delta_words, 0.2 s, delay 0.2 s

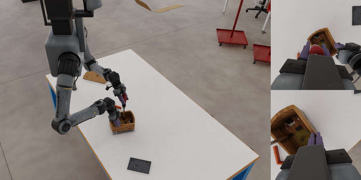R -90 1410 1290, 29 95 -6, -20 0 -98, 8. L -44 1293 1422, 42 89 -20, -45 1 -89, 39. Base. Camera 2277, 2 64 77, 100 -3 0

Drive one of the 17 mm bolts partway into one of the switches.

R down 5 tipaway 0 open 1 L right 2 away 1 tipaway 0 close 39 B500500500
